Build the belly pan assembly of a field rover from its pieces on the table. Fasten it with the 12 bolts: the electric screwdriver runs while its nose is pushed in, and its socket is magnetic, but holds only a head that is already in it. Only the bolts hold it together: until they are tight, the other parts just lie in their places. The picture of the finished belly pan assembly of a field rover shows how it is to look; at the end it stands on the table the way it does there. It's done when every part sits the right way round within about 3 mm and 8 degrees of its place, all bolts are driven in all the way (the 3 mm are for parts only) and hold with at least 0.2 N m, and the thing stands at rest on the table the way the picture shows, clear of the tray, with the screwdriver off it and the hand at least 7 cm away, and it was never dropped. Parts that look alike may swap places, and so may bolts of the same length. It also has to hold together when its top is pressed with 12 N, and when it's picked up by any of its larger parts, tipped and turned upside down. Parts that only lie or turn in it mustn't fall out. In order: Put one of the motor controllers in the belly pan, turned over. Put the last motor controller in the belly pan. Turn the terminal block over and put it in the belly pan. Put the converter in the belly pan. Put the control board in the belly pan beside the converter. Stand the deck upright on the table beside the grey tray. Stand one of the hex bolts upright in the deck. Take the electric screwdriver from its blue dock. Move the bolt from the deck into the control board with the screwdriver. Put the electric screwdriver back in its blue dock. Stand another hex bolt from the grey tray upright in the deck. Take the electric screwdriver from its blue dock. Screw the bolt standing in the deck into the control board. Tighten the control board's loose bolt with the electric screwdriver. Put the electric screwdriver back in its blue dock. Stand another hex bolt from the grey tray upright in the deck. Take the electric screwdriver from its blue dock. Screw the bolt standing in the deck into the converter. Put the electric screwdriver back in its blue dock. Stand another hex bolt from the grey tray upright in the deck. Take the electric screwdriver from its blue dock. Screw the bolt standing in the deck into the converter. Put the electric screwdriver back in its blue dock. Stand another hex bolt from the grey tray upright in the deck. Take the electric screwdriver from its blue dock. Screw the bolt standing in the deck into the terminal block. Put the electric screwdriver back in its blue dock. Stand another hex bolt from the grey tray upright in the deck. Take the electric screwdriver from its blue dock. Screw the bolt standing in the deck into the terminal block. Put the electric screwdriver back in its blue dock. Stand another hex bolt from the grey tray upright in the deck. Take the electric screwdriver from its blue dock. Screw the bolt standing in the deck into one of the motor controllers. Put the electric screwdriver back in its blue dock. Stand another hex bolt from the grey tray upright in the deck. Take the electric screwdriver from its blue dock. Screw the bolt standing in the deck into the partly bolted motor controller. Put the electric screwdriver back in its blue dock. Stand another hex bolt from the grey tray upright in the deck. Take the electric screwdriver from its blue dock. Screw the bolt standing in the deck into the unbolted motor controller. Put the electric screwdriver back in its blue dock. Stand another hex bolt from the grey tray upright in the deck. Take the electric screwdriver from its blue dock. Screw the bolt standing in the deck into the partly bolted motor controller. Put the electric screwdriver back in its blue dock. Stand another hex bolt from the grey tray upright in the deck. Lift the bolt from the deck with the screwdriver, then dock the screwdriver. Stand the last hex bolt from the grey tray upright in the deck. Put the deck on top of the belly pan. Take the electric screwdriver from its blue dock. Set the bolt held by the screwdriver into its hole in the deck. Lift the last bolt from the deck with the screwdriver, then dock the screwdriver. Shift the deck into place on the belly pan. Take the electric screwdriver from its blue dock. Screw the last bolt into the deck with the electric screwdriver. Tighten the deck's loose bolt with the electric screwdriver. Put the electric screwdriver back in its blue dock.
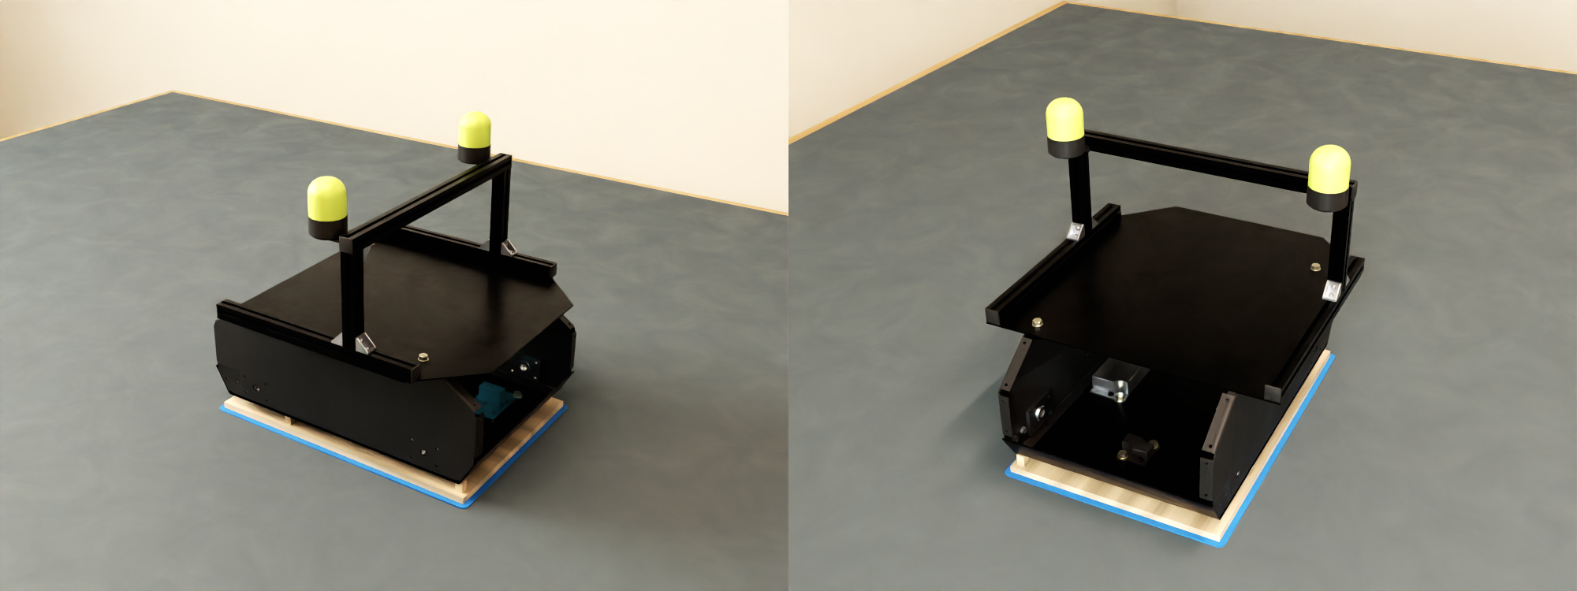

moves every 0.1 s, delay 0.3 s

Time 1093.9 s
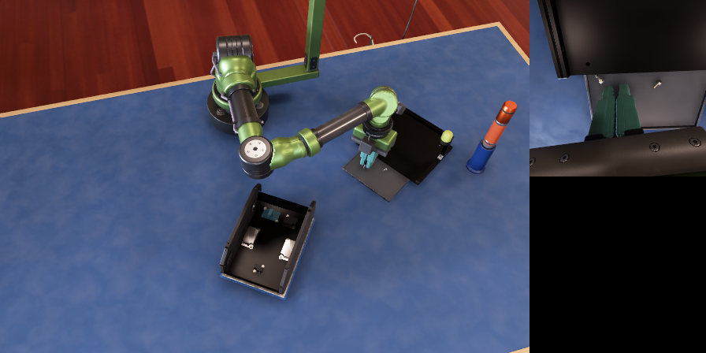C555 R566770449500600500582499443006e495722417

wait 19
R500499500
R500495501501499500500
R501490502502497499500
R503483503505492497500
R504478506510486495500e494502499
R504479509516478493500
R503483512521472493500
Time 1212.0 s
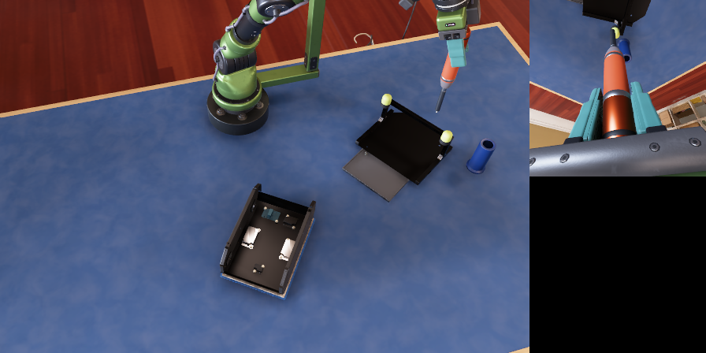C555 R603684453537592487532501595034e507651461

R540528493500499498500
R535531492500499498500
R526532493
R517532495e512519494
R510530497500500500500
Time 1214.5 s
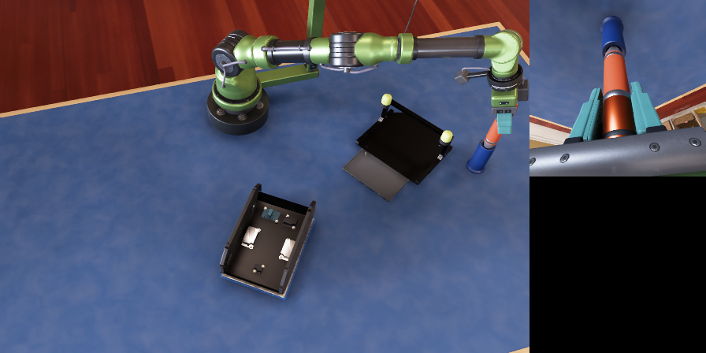C555 R639729446534594490529500596034e543684460

hold
hold
R500495501
R500486501
R497476501
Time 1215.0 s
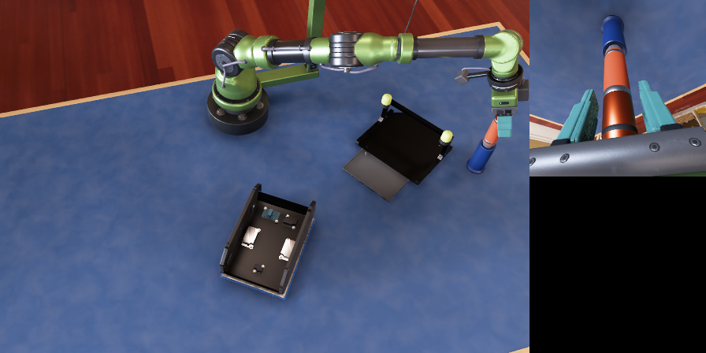C555 R639728445534594489529500596052e543684460

R492470502
R488470503
R487473503
R491482503
hold
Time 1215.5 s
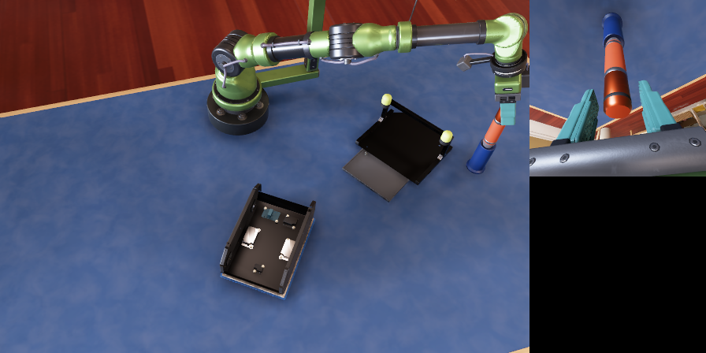C555 R638719446534593489529500596052e543681463

hold
hold
hold
hold
hold
hold
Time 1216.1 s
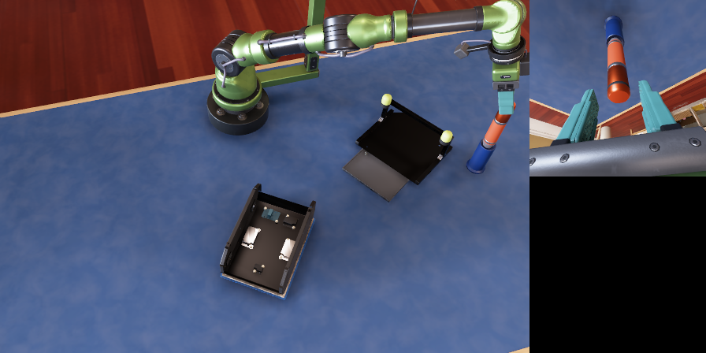C555 R634711447534594489529500596052e539676463

hold
hold
hold
hold
hold
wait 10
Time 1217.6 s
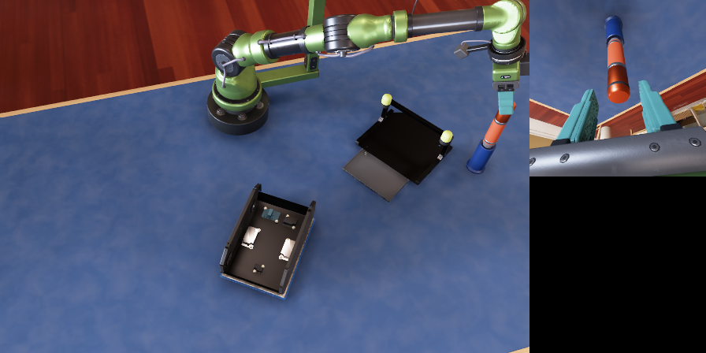C555 R634711447534594489529500596052e540676463

hold
hold
hold
hold
hold
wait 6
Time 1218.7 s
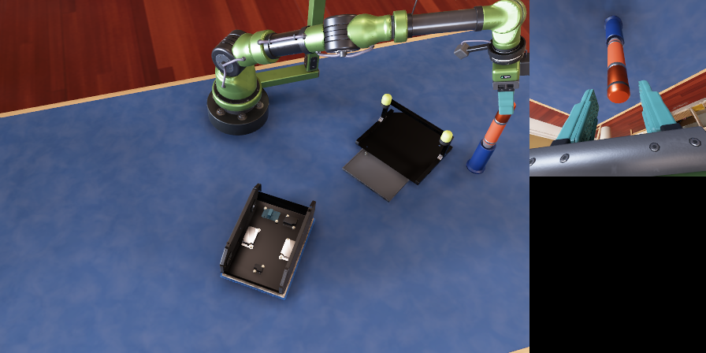C555 R634711447534594489529500596052e540676463

hold
hold
hold
hold
hold
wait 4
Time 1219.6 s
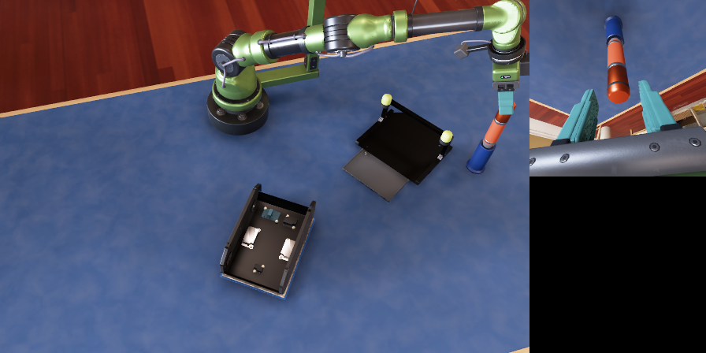C555 R634711447534594489529500596052e540676463

hold
hold
hold
hold
hold
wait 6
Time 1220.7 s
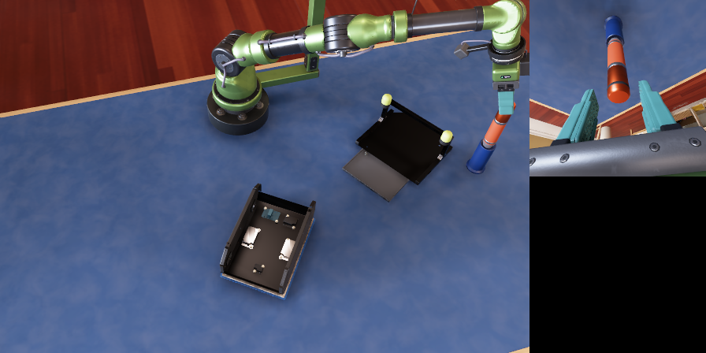C555 R634711447534594489529500596052e540676463

hold
hold
hold
hold
hold
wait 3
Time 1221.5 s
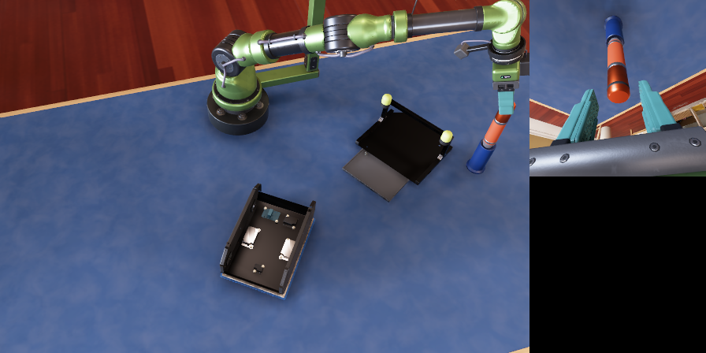C555 R634711447534594489529500596052e540676463

hold
hold
hold
hold
hold
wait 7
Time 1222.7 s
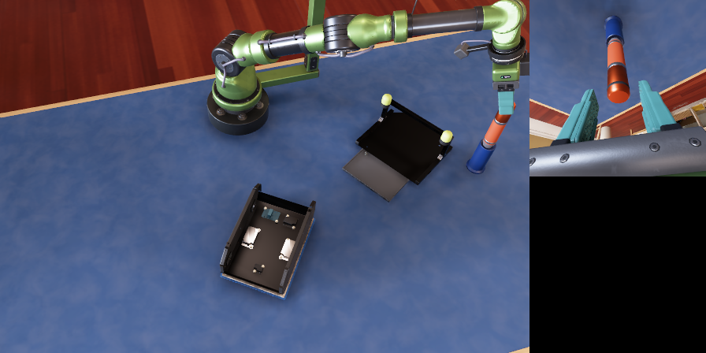C555 R634711447534594489529500596052e540676463

hold
hold
hold
hold
hold
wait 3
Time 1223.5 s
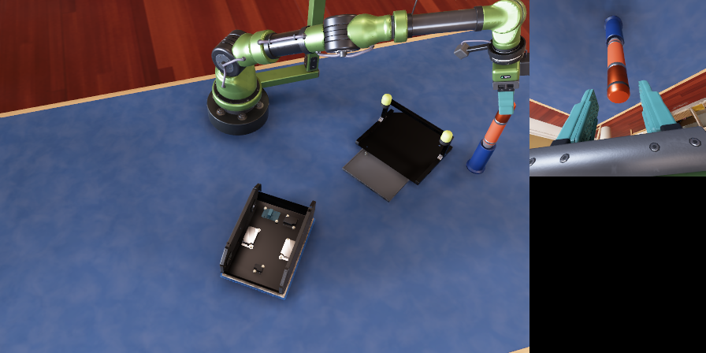C555 R634711447534594489529500596052e540676463

hold
hold
hold
hold
hold
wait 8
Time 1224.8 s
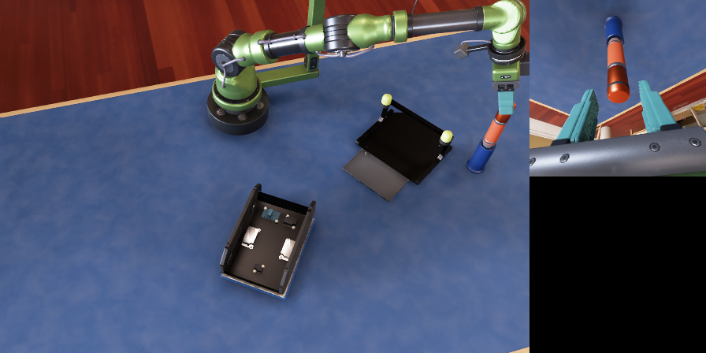C555 R634711447534594489529500596052e540676463

hold
hold
hold
hold
hold
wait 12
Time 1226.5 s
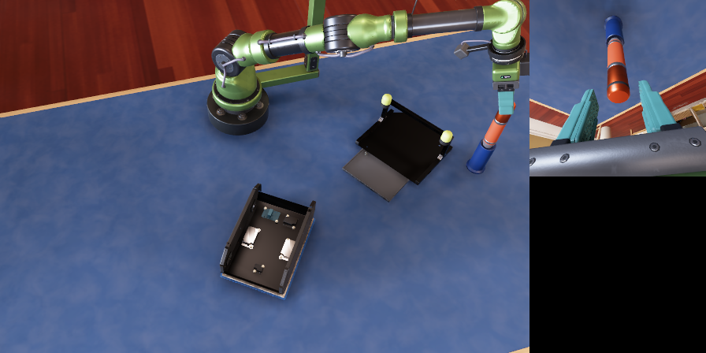C555 R634711447534594489529500596052e540676463

hold
hold
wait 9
R499500500500499501503
R495504501500495501500e495499491
R490509502500491502497
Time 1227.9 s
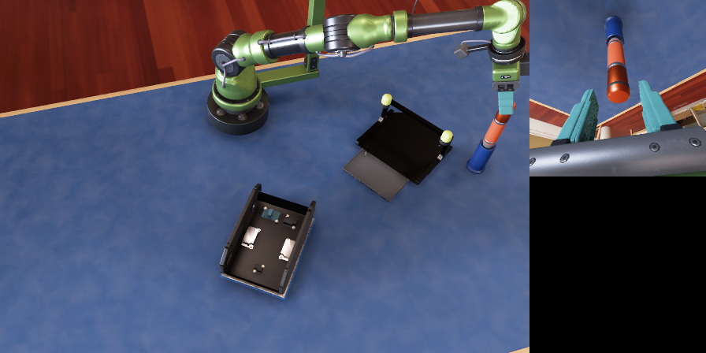C555 R634711447534594489529500596052e540676463

R481515502500485503500
R472522503501478504491
R466526504501474505500
R463528505500471506489
R463528505499471506500e476501476
